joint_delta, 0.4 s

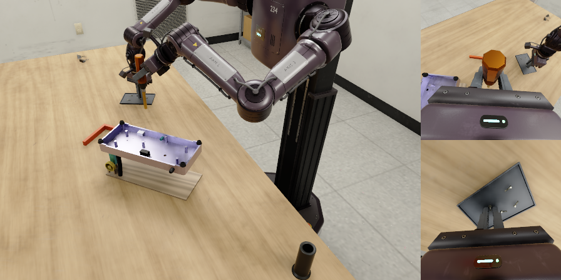R joints 88 57 -123 73 -57 9 -107, 494 -447 15, 0 0 -100, 58 -82 0, 9. L joints 63 14 -61 98 -58 -43 94, 550 -144 269, 55 -54 -64, -70 -71 0, 30. Torso joints 727. Base. Camera 757 924 782, -33 -73 -60, -91 41 0

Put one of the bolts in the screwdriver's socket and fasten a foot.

R500501500501500500500491 L500500501502499500501490 B500500500
